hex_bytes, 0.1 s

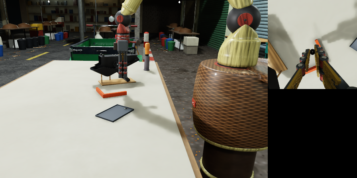R -54 289 1126, 0 100 0, 1 0 -100, 13. Base. Camera 400, 0 31 95, 100 -1 0

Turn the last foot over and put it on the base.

8027AD7768007F99CCF14800800800
